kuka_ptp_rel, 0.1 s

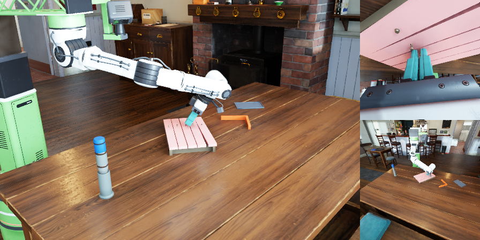R joints 8 83 -108 62 -69 96 37, 749 225 57, -51 -13 -85, 26 -97 0, 6. Torso joints 351. Base. Camera 1329 -1084 625, -40 84 -36, 91 42 -3

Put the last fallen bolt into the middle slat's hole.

GRIP(0.1)
